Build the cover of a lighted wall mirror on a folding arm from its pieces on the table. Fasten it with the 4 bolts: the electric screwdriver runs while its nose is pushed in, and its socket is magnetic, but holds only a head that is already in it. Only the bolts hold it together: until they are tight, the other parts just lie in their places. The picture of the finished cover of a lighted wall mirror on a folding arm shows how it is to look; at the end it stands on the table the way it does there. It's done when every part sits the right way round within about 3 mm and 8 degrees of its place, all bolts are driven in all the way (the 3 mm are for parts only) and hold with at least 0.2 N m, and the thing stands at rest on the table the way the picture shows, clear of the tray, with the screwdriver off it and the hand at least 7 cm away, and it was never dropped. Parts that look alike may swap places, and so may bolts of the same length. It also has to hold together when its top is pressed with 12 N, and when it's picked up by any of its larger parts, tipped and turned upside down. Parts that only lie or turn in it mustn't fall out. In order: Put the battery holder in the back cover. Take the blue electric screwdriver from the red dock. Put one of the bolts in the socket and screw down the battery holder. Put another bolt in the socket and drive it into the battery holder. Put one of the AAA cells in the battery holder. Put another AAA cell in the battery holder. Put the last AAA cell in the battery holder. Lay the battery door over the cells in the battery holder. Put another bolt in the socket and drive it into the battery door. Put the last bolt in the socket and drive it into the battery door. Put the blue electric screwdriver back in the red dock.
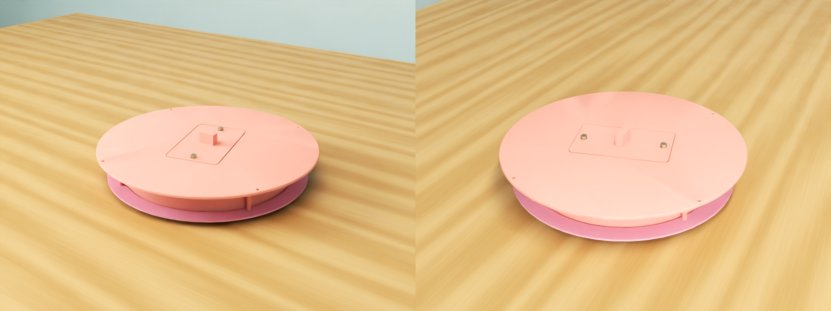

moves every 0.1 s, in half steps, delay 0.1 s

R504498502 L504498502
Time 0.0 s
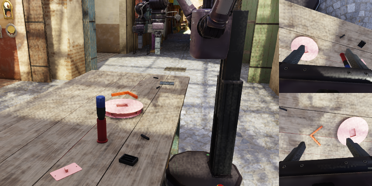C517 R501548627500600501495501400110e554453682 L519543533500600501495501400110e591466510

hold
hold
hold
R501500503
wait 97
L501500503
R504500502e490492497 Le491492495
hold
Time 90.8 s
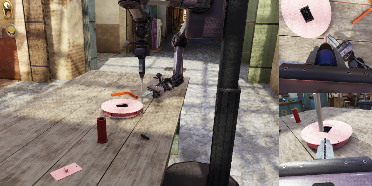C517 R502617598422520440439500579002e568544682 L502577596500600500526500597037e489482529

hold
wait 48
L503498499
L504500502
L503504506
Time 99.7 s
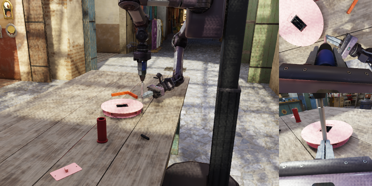C517 R503617598422520440439500579001e569544682 L503583598500600500553500585037e488484533

L500498500500462500500
L501498498500462500500
L502498496500464500500
L504498497500466500500
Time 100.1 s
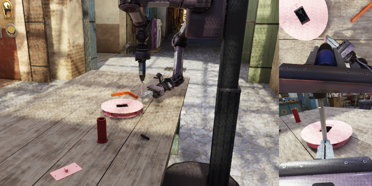C517 R502617598422520440439500579002e568544682 L503583598500600500527500596037e488486532

L504498497500464500500
L503498499500464500500
L503500499500464500500
L502498501500464500500
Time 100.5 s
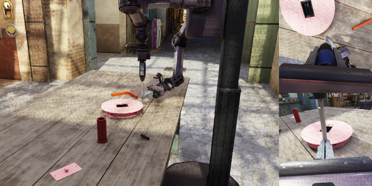C517 R503617598422520440439500579001e569544682 L503583598500600500499500600037e489488531

L502498501500464500500
L501498498500464500500
L503498499500466500500
L504498497500472500500
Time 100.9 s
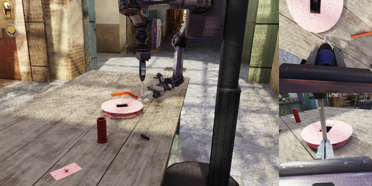C517 R503617598422520440439500579001e569544682 L503583598500600500472500596037e489490531

L503498499500494500500
L501498498500514500500
L501498498500514500500
hold
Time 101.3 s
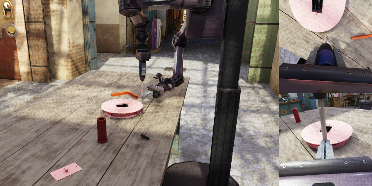C517 R503617598422520440439500579001e569544682 L503583598500600500474500596037e489490531

L503498499500502500500
hold
hold
hold
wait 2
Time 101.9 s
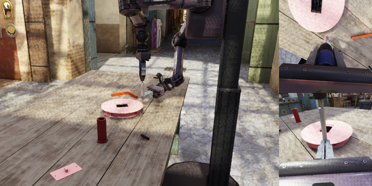C517 R503617598422520440439500579001e569544682 L503583598500600500475500597037e489490531

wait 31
R501498498500500500514
R501498498500500500508
hold
hold
hold
hold
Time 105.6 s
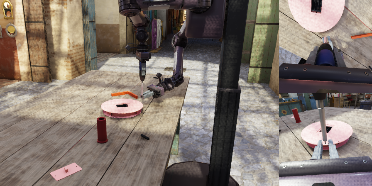C517 R502617598422520440439500579010e568544682 L503583598500600500475500597037e489490531

L501498498
hold
R504498502
R505498503 L503494499e499490502
R505496503501500498500 L500490496500498500500e499480502
R502498501506498494500 L491488491499496502500
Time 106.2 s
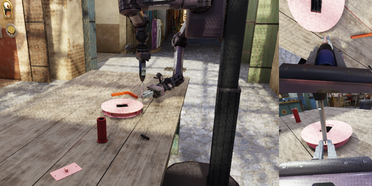C517 R503617598422520440439500579009e569543682 L503583598501600500474500597037e489488530

R491498495513496484500 L482490483500490500500e500482487
R474498484521492473500 L467494473500482500500
R461502475530488466500 L452498463500476500500
R450506466534486462500 L441502453500470500500
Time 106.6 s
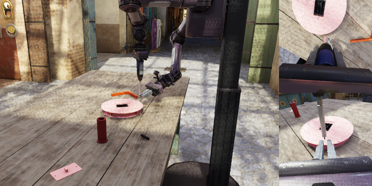C517 R499617596429538440436500577008e560535687 L497582594500600500465500594037e489486525

R450506466536488463500 L437506448500468500500
R460504474529490470500 L438508451502468501500
R476504485520492479500 L447510458502472501500
R491506495513496489500 L461510470499478502500
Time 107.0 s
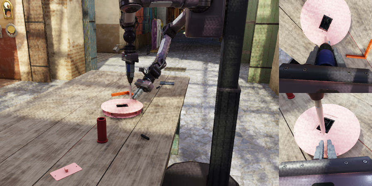C517 R488619590447567447430500571008e547527684 L482584584501600501443500582037e491487515

R498504499506498494500 L477510483499486502500
L488508493
L496506498500498500500
hold
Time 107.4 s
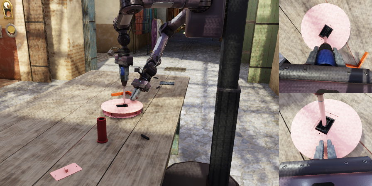C517 R487620590451571450429500570008e546526683 L477587580500600500436500577037e492488514

hold
hold
hold
hold
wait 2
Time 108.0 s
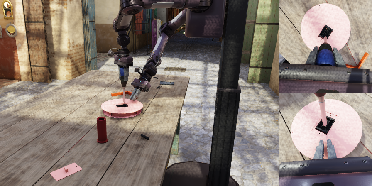C517 R487620590451571449429501570008e546526683 L477587580500600500436500577037e492488514

hold
hold
hold
hold
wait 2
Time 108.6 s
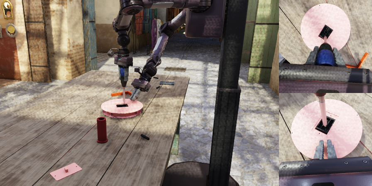C517 R487620590451571449429501570008e546526683 L477587580500600500436500577037e492488514

hold
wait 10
L503500499
L505506498
L505512498
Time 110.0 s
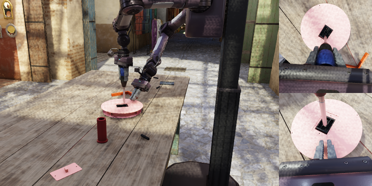C517 R487620590451571449429501570008e546526683 L477588580500600500436500577037e492489514

L503518499
L503514499
L504508500
L504502500
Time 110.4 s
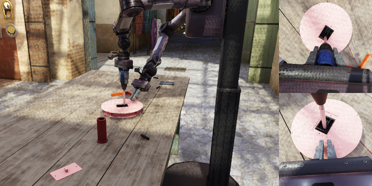C517 R487620590451571449429501570008e546526683 L477591580500600500436500577037e492491514

L504500502
L502500501
hold
L503500499
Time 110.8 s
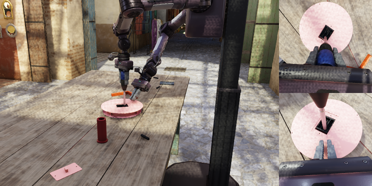C517 R487620590451571449429501570008e546526683 L478593580500600500436500577037e492491514

hold
hold
hold
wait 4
L502500501
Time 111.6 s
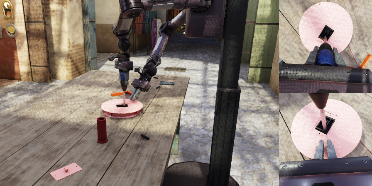C517 R487620590451571449429501570008e546526683 L478593580500600501436500577037e492491514

L502504501
L504508500
L504508500
L504510500
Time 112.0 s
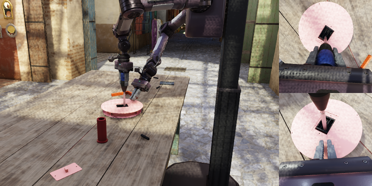C517 R487620590451571449429500570008e546526683 L478594580500600501436500577037e492492515

R502500501
L503506499
L503506499
L503508499
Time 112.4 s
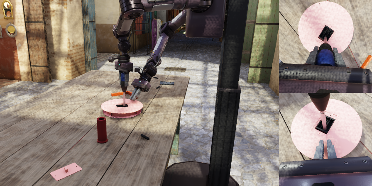C517 R487620590451571449429500570008e546526683 L478595580500600500436500577037e492492515

hold
hold
hold
L504508500
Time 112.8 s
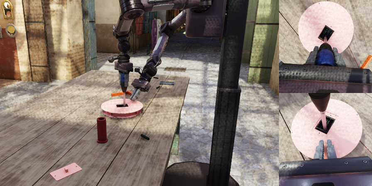C517 R487620590451571449429501570008e546526683 L477595580500600500436500577037e492492515

hold
hold
hold
L503508499
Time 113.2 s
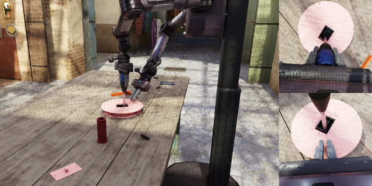C517 R487620590451571449429501570008e546526683 L478595580500600500436500577037e492492515

hold
hold
hold
L504508500
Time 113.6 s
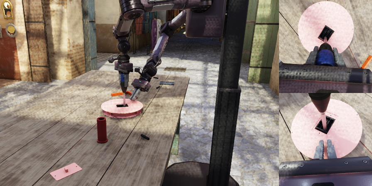C517 R487620590451571449429500570008e546526683 L477595580501600500436500577037e492493515

hold
hold
hold
L504508497
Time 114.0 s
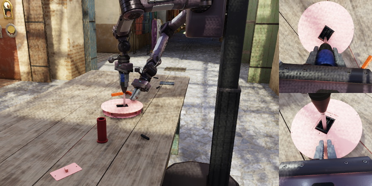C517 R487620590451571449429500570008e546526683 L478596580500600500436500577037e492493516

hold
hold
L504508500
hold
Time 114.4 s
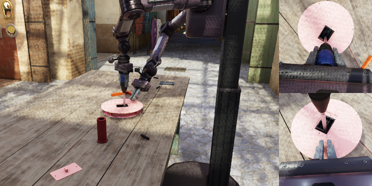C517 R487620590451571449429500570008e546526683 L478596580500600500436500577037e492493515

hold
hold
L503508499
hold
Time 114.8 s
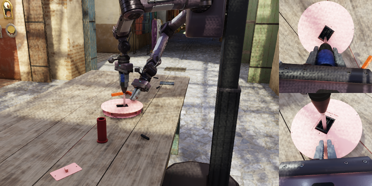C517 R487620590451571449429500570008e546526683 L477596580500600500436500577037e492493516

hold
L504508500
hold
hold
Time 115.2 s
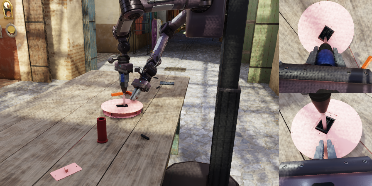C517 R487620590451571449429500570008e546526683 L477596580501600500435500576037e492493516

hold
L504508497500500500500
hold
Le538622471
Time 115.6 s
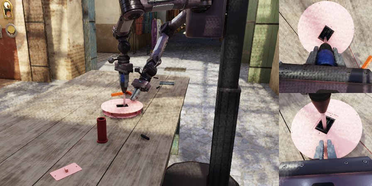C517 R487620590451571449429501570008e546526683 L477596580501600500436500577037e492493516

hold
R500502500502500501500 L503508495
R499508502
R502512501
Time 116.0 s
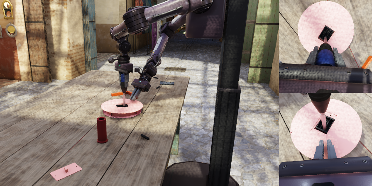C517 R487621590451571450429500570008e546527683 L477596580500600500436500577037e496508512

R503510504 Le496494503
R503506504 L504502497
L504498497e496488500
L504494497
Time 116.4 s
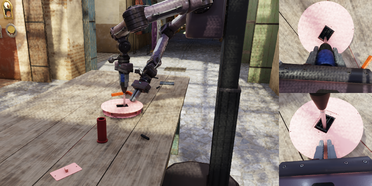C517 R487622590450571450429500570008e546528683 L478595580500600500436500577037e495505512

R502504501 L504490497e494482503
L504484497
L503476499e493476505
L504472502
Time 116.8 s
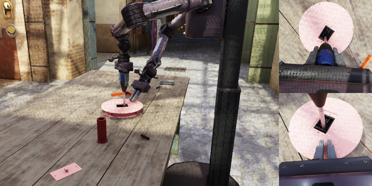C517 R487622590450571450429500570008e546528683 L478593580501600500436500577037e494502511

R505504503501500498500 L504470502e494474503
R505498503 L504472497
R504490502 L503474495e495474497
R504480505505500496500 L509470480e500462484
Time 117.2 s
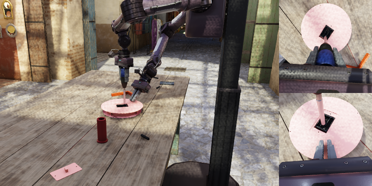C517 R487621590451571450429500570008e546527683 L478587579501600500436500577037e494496511

R508476506510500490500 L513462459e507450465
R511478508517500484500 L519458444e517448452
R517486511522500480500 L522462437e524456447
R516486513524500476500e469480486 L518468446e521460457
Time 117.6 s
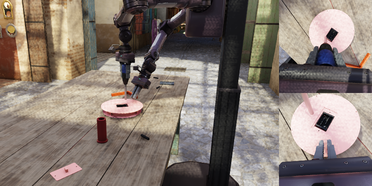C517 R489617592459581459429500570008e542521683 L481579568500600500436500577037e497486500

R517490516525500475500 L513478459
R515488519524500476500 L506484480
R515486519524500476500 L504490497
R517490516522500480500
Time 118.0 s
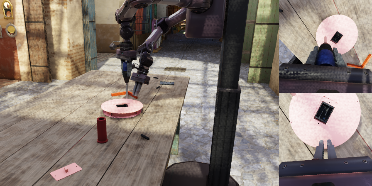C517 R493615596476594474429501570008e536518679 L482576562501600500436500577037e500483495

R512490511516500486500
R508494506509500491500
hold
hold
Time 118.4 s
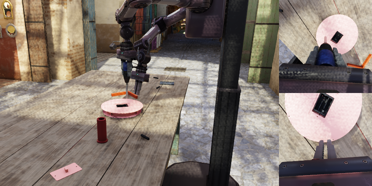C517 R494614597483597482429500570008e533517675 L482576562501600500436500577037e500483495

hold
L502496501
hold
hold
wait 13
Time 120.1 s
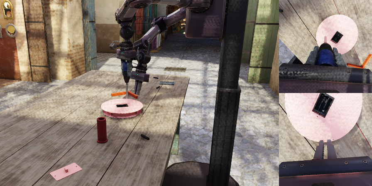C517 R494614597483597482429500570008e533517675 L482576562501600500436500577037e500483495

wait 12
R504498505
R509500514501500498500
R514502528501502498500
R523504551504504497500
R529506572505506496500
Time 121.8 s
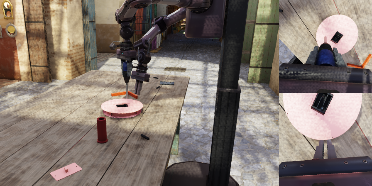C517 R496614601483597483430500571008e535516679 L482576562501600500436500577037e500483495

R536506590506508494500
R542508600506508492500
R542510604506508492500
R541510606506508492500
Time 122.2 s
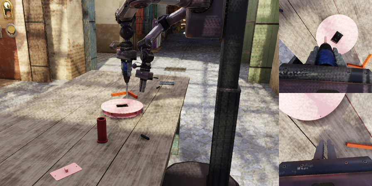C517 R504616621488599488434501575008e544513693 L482576562501600500436500577037e500483495

R542508604506508492500
R545508603506508492500
R546508601507506490500
R546506601507508490500
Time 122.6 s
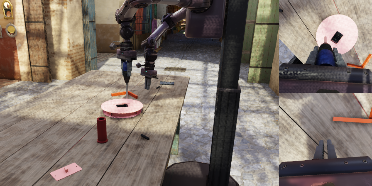C517 R514618644493600494438501579008e556509704 L482576562501600500436500577037e500483495

R542506604506508492500
R544506605506508492500
R544506605506508492500e544474528
R544508605506508492500
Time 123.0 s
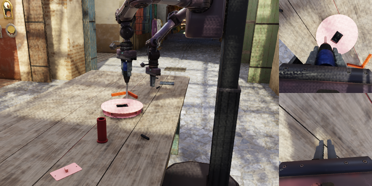C517 R523620667499600499443501582008e568504712 L482576562500600500436500577037e500483495

R542510604506508492500
R542510604506508492500
R542508604507508490500
R541508601506508489500
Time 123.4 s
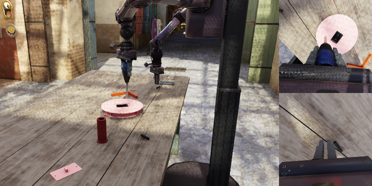C517 R533622690506600503449500586008e577500716 L482576563500600500436500577037e500483495

R542508600505508491500
R544508601505508491500
R544508601505508491500
R544510596506508492500
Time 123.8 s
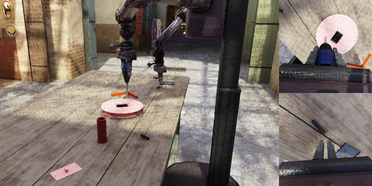C517 R542624713513599506454501589008e583499717 L482576563500600500436500577037e500483495

R538508586506506492500
R529504570504504493500
R520504547502504496500
R513504527
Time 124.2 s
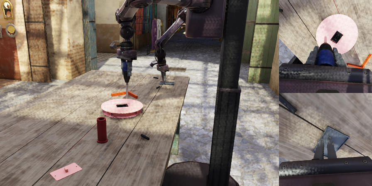C517 R550626730519598508458501591008e584499717 L482576563500600500436500577037e500483495

R508500511503500499500
hold
hold
hold
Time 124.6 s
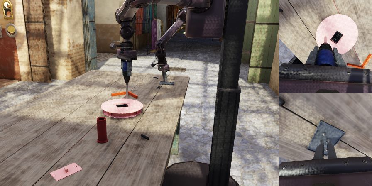C517 R551627733520598508458501591008e584499717 L482576563500600500436500577037e500483495

hold
hold
R501498498
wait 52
R499502497498498504500
R499504497495496509500
R500508496492494516500
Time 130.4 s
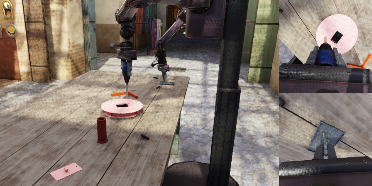C517 R550627733518598508457501590008e585499717 L482576563500600500436500577037e500483495

R497512494489490521500
R498514495490490519500
R498514495492492516500
R497512496495496509500
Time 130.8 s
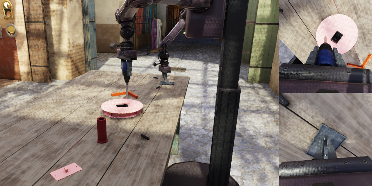C517 R550630732504600501452501588008e590499718 L482576563500600500436500577037e500483495

R499508497498498504500
R499504497
R504504497
hold
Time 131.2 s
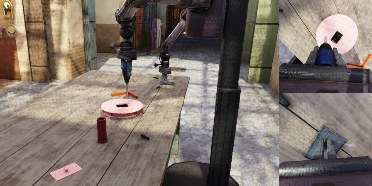C517 R549632732501600499450501587008e589500717 L482576563501600500436500577037e500483495

R503500499500500500497
hold
hold
hold
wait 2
